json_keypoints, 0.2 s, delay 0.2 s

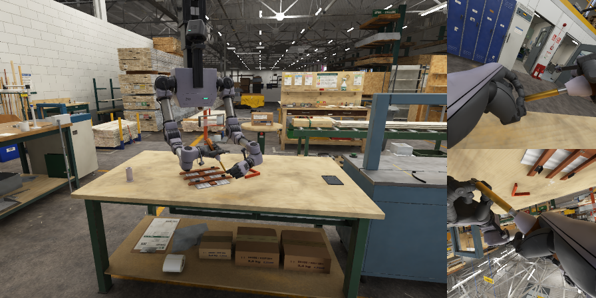R 457 46 1027, 24 88 41, -68 45 -57, 0, tips 35 62 104, 21 37 69, 5 36 69, -11 31 64, -25 29 62. L 522 25 897, -27 -86 -44, -91 38 -18, 0, tips 14 -42 108, 21 -52 109, 5 -44 64, -12 -42 57, -28 -40 52. Base. Camera 1722 -473 1384, -90 36 -26, 37 93 0
{"right": {"points": [428.0, -59.8, 978.4, 463.7, 41.4, 1032.9, 450.0, 50.5, 1021.5], "thumb": [34.8, 62.2, 103.8], "index": [21.1, 37.0, 68.6], "middle": [5.0, 35.6, 68.6], "ring": [-10.5, 31.4, 64.5], "little": [-25.2, 29.2, 62.0]}, "left": {"points": [555.0, 127.9, 949.4, 513.1, 28.7, 895.4, 531.3, 21.2, 898.9], "thumb": [14.4, -41.8, 107.9], "index": [21.3, -51.5, 109.3], "middle": [5.0, -44.3, 64.2], "ring": [-11.7, -42.3, 57.1], "little": [-27.6, -39.6, 51.7]}, "base": [0.0, 0.0, 0.000]}

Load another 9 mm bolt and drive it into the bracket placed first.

{"right": {"points": [428.4, -59.8, 979.3, 464.3, 41.8, 1033.1, 450.6, 50.8, 1021.6], "thumb": [33.9, 65.1, 102.3], "index": [21.1, 47.0, 56.6], "middle": [6.0, 45.5, 58.6], "ring": [-10.5, 42.4, 52.5], "little": [-27.2, 40.1, 46.4]}, "left": {"points": [555.4, 126.3, 952.0, 513.1, 27.0, 898.5, 531.4, 19.5, 901.7], "thumb": [15.7, -44.2, 106.9], "index": [21.3, -48.0, 107.3], "middle": [5.0, -44.3, 64.1], "ring": [-11.7, -42.4, 57.0], "little": [-27.6, -39.6, 51.6]}}
